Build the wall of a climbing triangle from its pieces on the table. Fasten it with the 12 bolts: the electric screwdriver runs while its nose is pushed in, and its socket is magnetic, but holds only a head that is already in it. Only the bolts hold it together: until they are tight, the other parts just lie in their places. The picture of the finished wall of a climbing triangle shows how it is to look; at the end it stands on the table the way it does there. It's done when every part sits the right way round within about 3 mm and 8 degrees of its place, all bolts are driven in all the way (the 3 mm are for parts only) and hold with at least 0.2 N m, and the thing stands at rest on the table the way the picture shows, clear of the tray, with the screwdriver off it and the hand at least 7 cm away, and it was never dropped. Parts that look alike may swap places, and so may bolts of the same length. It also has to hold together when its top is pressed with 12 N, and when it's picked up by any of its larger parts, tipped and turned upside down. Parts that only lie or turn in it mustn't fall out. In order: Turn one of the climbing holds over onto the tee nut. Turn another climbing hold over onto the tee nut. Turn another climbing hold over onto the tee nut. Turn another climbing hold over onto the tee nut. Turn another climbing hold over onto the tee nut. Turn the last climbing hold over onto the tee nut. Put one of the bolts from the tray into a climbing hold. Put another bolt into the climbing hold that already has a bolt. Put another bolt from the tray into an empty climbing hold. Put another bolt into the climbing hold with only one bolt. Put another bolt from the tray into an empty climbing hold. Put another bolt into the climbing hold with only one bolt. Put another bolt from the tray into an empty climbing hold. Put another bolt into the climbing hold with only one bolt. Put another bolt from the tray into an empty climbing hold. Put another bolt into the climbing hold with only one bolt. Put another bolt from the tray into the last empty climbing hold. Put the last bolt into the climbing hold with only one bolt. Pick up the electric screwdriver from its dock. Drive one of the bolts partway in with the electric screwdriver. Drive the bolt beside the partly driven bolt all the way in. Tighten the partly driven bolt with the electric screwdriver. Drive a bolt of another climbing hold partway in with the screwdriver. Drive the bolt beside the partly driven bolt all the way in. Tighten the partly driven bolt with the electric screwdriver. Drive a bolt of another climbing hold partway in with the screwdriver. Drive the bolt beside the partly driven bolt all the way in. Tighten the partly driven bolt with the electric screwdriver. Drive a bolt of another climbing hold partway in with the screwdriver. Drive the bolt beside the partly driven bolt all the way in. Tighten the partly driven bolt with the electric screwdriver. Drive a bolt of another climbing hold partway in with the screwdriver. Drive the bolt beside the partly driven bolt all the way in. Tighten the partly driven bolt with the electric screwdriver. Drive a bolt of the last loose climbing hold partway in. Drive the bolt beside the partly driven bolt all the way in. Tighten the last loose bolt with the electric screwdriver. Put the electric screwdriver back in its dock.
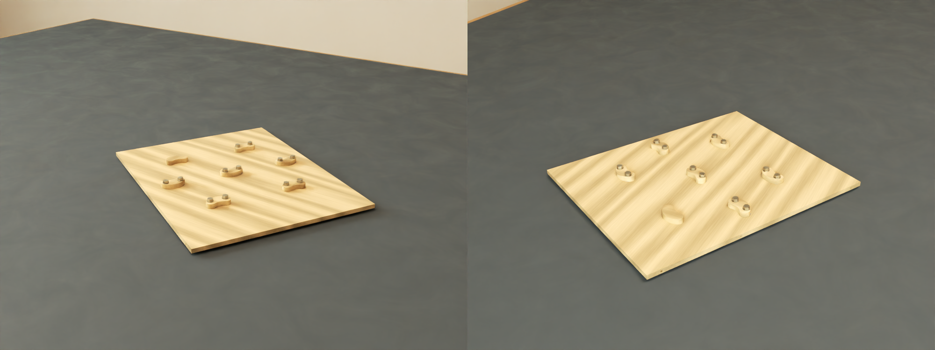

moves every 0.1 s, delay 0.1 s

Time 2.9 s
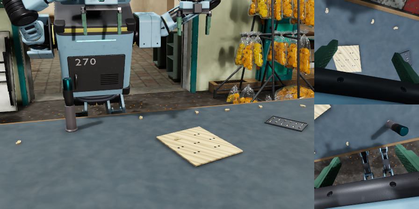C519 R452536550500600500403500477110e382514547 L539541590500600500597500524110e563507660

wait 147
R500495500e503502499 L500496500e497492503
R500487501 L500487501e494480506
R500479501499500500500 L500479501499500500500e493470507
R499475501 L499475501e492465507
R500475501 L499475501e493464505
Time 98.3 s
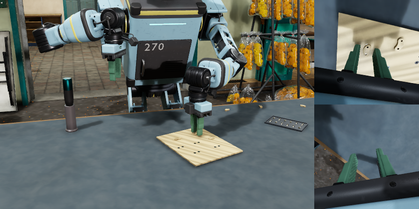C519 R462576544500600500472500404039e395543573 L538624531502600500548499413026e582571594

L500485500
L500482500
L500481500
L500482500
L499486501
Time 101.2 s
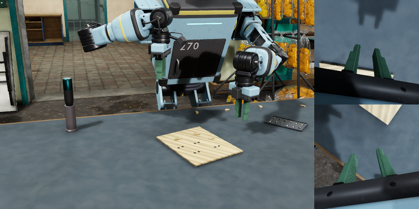C519 R508576549500600500472500404039e442543579 L584613537502600500549500413026e631567598

B503524500
B503520500
B502516500
B501511500
B501506500
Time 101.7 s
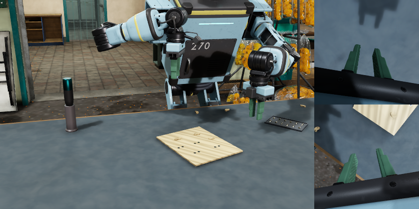C519 R519576550500600500472500404039e451543580 L595613538502600500549500413026e640567599

hold
hold
hold
hold
hold
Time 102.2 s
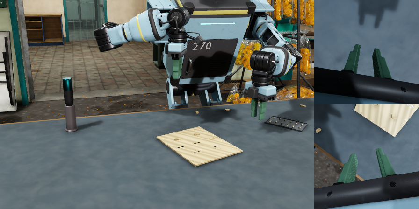C519 R520576551500600500472500404039e453543580 L596612538502600500549499413026e641567599

hold
hold
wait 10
L500500501500501500513
L499500503500502500500
L498499509500505500500
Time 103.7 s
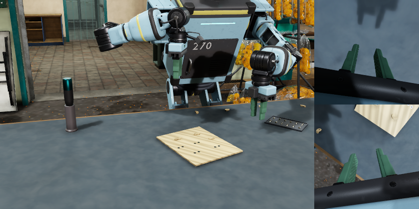C519 R520576551500600500472500404039e453543580 L596612538502600500548499412038e642567599

L496497518500511500500
L494496527500517500500
L491497535501522500500e520502506
L490498541501525500500e524495505
L490499544501527501500e524491504
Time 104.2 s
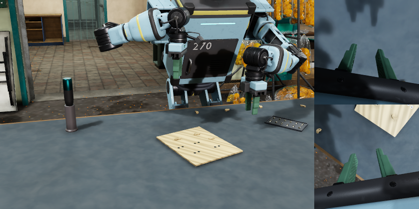C519 R520576551500600500472500404039e453543580 L592611554502600499515499401039e651568602

L490501545501527501500
L491503544501527500500
L491505543501527500500
L490507543501527500500
L490510543501527501500
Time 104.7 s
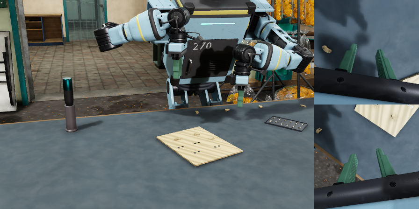C519 R520576551500600500472500404039e453543580 L587613578501600499465500406039e658570606

L490511542501527501500
L490511540501525500500
L491512536500523500500
L492512530500519500500
L495510520501512500500
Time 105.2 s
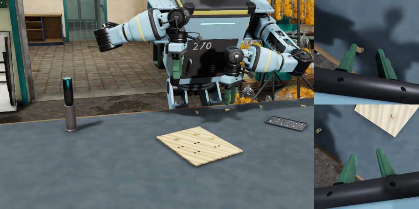C519 R520576551500600500472500404039e453543580 L582619599500600499427500431039e658574608

L497509512501507500500
L499508506
L500507502500501500500
L500505500
L500503500
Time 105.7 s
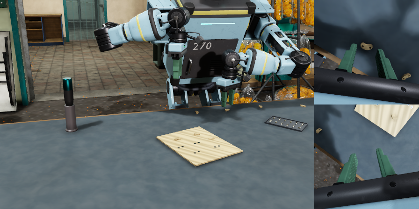C519 R520576551500600500472500404039e453543580 L582623602500600500423500436039e658576610

hold
hold
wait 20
L500501500
L500504500
L501508500500501500500
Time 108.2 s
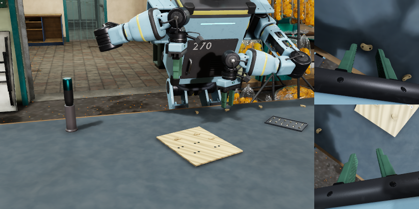C519 R520576551500600500472500404039e453543580 L582624602500600500423500436039e658576610

L501509500
L500509500
L500508500
L500506500
hold
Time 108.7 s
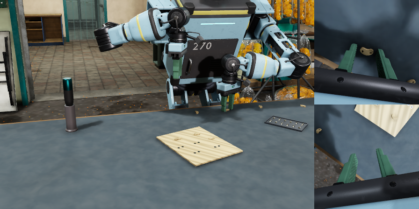C519 R520576551500600500472500404039e453543580 L582628602500600500422500437039e658578611

L500501500500500500495
hold
L500501500500500500495
hold
L500501500500500500495
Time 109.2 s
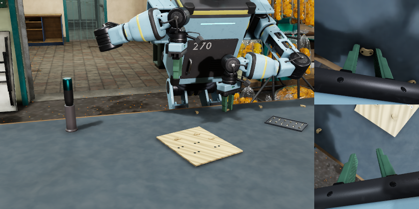C519 R520576551500600500472500404039e453543580 L582628602500600500422500437029e658578611

hold
L500501500500500500495
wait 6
Le500504503
hold
hold
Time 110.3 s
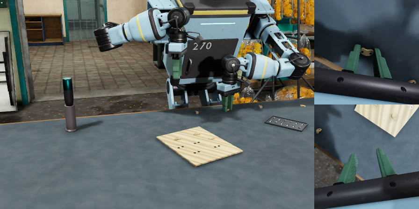C519 R520576551500600500472500404039e453543580 L582628602500600500422500437025e658579612

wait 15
R500500500500500500495
R502500500500500499500 L500498500
R504500501501501497495e498497501 L500494500
R512500502503503492495e496494502 L500489499
R522500503504505485500 L500486499
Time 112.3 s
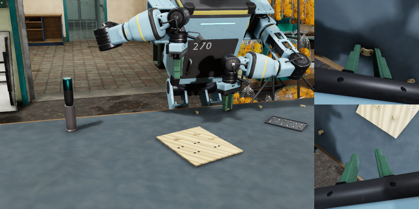C519 R522576551503600501471502404029e452542580 L582627602500600500422500437025e658578611

R533500504507508478497 L500483497499499503500
R541500506510509473500 L500480493498497508500
R545498506512510470500 L501477486497495515500
R546497506513510469500 L502473479497492521500
R546496506514509469500 L502470475497490526500
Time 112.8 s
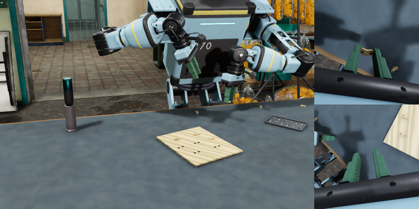C519 R542575553548587513464533413026e451547582 L582616597484599496427485433025e664576612

R546496506515509469500 L502467473497490530500
R546496506516508469500 L503465471497489531500
R545495506517506469500 L504464471498490531500
R542494505517505470500 L504465471499491532500
R539494504517504471500 L506466471500492533500
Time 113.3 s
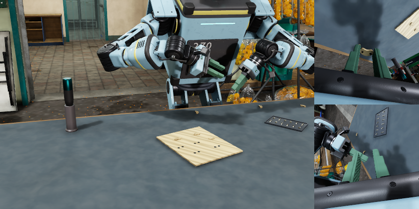C519 R567573556588541522483572433026e454563586 L584597582436575485460450423025e681576627

R534495504515503476500 L507467472502493532500
R528497504512501481500 L507468472503493532500
R521498504508501487500 L506469472503495532500
R516499503504500493500 L506471473503496531500
R511499502502500497500 L505475476503497527500
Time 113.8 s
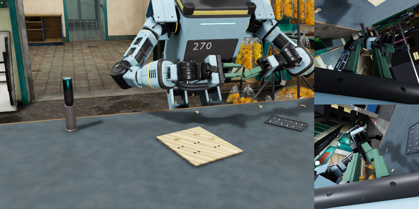C519 R582571559597502524510586451026e466583590 L587579567407528478503443418025e684583639

R507500502 L504481482502499522500
L502487489501500515500
L501493494501500508500
hold
hold
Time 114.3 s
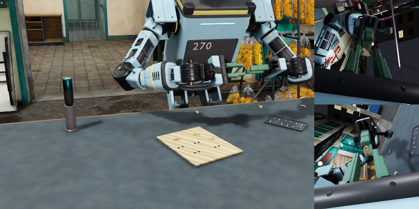C519 R585571559597500524512587452026e469585589 L589571560403500476520449416025e675592640

hold
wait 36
R503500501
R508500502
R510500503
R510500502
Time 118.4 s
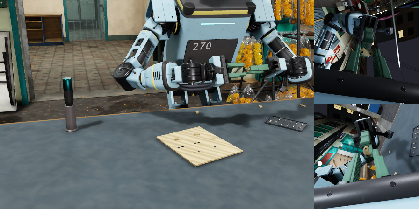C519 R587571560597500524512587452026e471585589 L589571560403500477520450416025e675592640

R508500502499500499500
R506500502
R503500501500500500500
R501500500500500500496
R500500500500500500500
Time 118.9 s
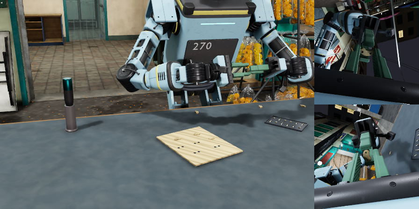C519 R590571560597500524512586451026e473586588 L589571560403500477520450416025e675592640

R500500500500500500496
R500500500500500500496
R500500500500500500496
R500500500500500500496
R500500500500500500496
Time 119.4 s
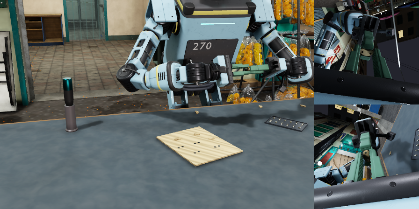C519 R590571560597500524512586451014e473586588 L589571560403500477520450416025e675592640

hold
R500500500500500500496
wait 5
Re522529519
hold
hold
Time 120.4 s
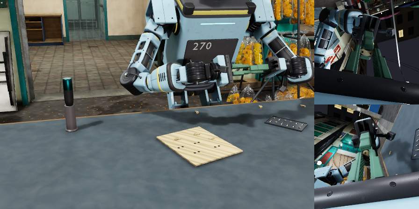C519 R590571560597500524512586451013e477591591 L589571560403500477520450416025e675592640

hold
hold
hold
L500500500500499500515
L500500500500499500513
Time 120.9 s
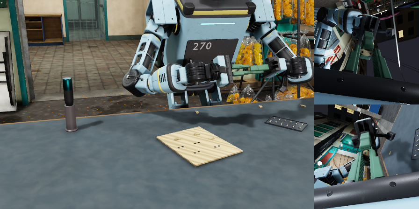C519 R590571560597500524512586451013e479593593 L589571560403500476521449416031e675592640

L500500500500500500500
hold
R499500500 L502500500
R497500499 L504499502
R495500498 L507500503
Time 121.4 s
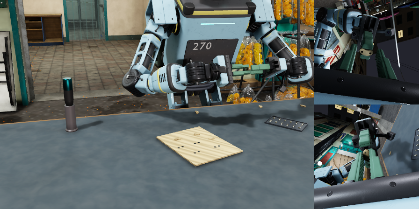C519 R590571560597500524512586451013e478593593 L590571560403500476521449416038e675592640

R493500498 L511501504
R491501496502500503500 L513504506501500497500
R489504494505500507500 L514507510503500493500
R487509490509501513500 L514512517506500486500e528478511
R484514485513502519500 L514519525509499479500
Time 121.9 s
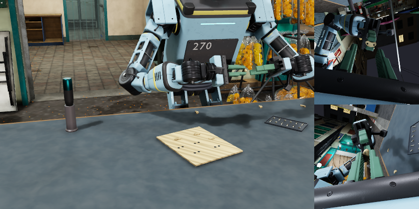C519 R584573557597508523502591458013e473589591 L597574565404512476515452414038e683587645

R480517481516504524500 L515525532512499474500
R477520479518506526500 L516530536513499471500
R476521477518508527500 L519532538513498469500
R477522477518510528500 L521534539513497469500
R477522476517512528500 L522536539513496469500
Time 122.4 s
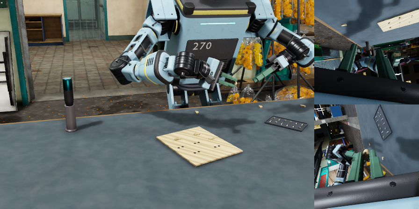C519 R572584546586546521455589492013e466573582 L607590585426565482497470405038e698570651

R477523476515514527500 L522537539512496469500
R476524476514516527500 L522538539511496469500
R475525476513518526500 L522539539511495468500
R475524477511519526500 L521537536510495470500
R475524477510520526500 L519534531509496473500
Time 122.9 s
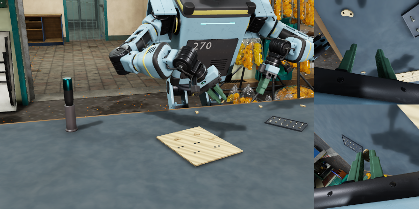C519 R559597533560578515422554532013e468563576 L619611605476597493495492400038e698568648

R475524476508522525500 L515529524507497479500
R475525476506523525500 L509523517504498486500
R475525478504524524500e514489490 L504516510502499492500
R475526478502525524500 L501511505501499496500
R476525478500523522500 L500507502
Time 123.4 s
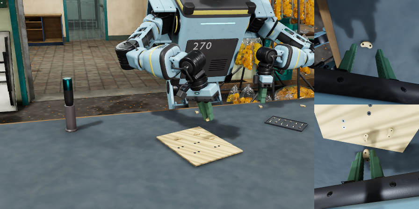C519 R544610520523597506430512571013e476557570 L624622613500600499499499400038e694574646

R478523481498520519500 L500505500
R481519485498516514500
R487516491498511509500 L499501500
R493513495498507506500
R498512498
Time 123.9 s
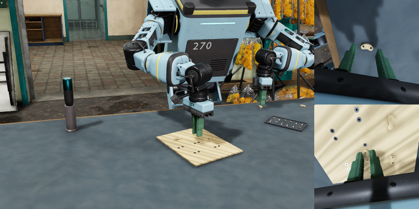C519 R536620513501600500450500586013e481558568 L624624613500600499499499400038e694574646

R500510499
R500509500
R500507501
R500505500
R500503500
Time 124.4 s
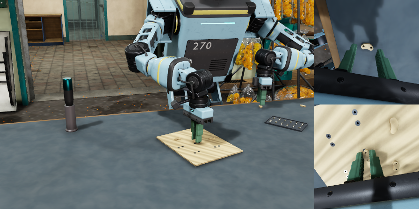C519 R536625513500600500451500587013e483560569 L624624613500600499499499400038e694574646

hold
R500500500
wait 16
R500501500
R500502499500500499500
R501503499500500498500
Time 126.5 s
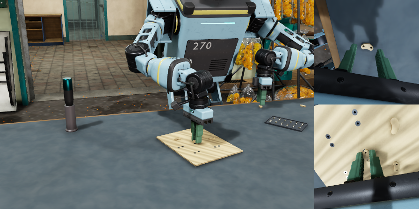C519 R536625513500600500451500587013e483560569 L624624613500600499499499400038e694574646

R501503500
R500503500
R500502500
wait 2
R500503500
hold
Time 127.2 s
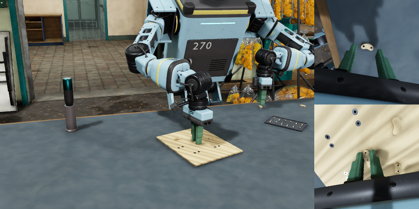C519 R536626513501600500451501587013e483561569 L624624614500600499499499400038e694574646

hold
Re503513504
hold
hold
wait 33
R500502500500500500514
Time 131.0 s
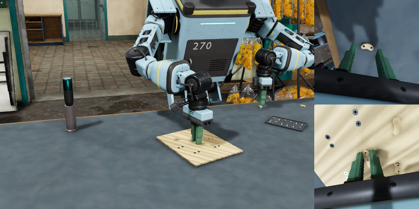C519 R536626513501600500451501587013e484564570 L624624614500600499499499400038e694575646

R500502500500500500513 L500504499501500500500
L500508499
R500502501 L500509499
L500509499
L500507500
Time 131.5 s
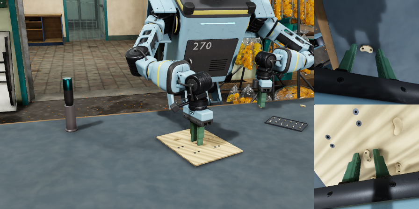C519 R536626513501600499451501587026e484564570 L624627613500600500499500400038e693576646

L500505500
hold
L500501500500500500495
hold
L500501500500500500495
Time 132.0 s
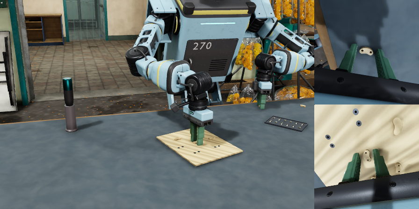C519 R536626513501600499451501587026e484564570 L624628613500600500499500400033e693576647

L500501500500500500495
hold
L500501500500500500495
hold
L500501500500500500495
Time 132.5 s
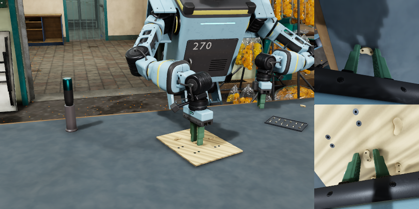C519 R536626513501600499451501587026e484564570 L624628613500600500498500400025e693576647

hold
L500501500500500500495
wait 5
Re514536514 Le495513508
hold
R497502501501501500500
hold
hold
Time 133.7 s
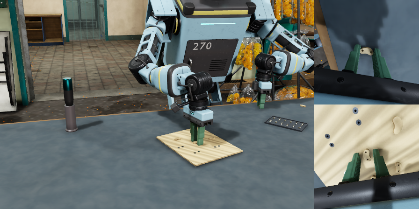C519 R536626513502600500451501587026e487573573 L624628613500600500498500400025e692579649

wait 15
R499500500 L500499500
R499498500 L500495500
R500493500 L500489499
R501488500 L500485499
R503485503501499498500 L497483497500499502500
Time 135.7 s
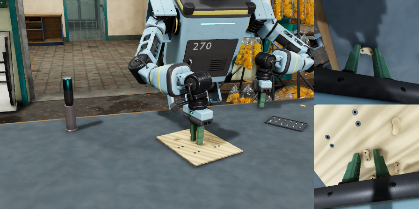C519 R536625513502600500451501587026e487573573 L624626613500600500498500400025e692579648

R507484507502497493500 L494481492499497506500
R514482512502494487500 L490477484498494513500
R523479520503490481500 L484473476497490520500
R529475526503487475500 L478470469497487526500
R531471530503486471500 L475467465497486529500
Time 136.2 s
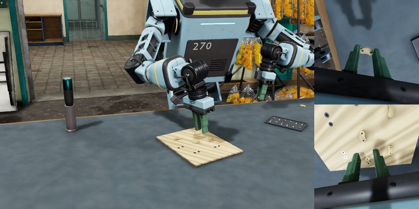C519 R542616518520598504444508582026e483573575 L619614606482598496508498400025e694575647

R530468532502486469500 L475465463498486531500
R531466532500487468500 L476465463499487532500
R532466532499488468500 L477466463501488533500
R532466531498489468500 L477467464502489533500
R532465531497490467500 L476468465504490533500
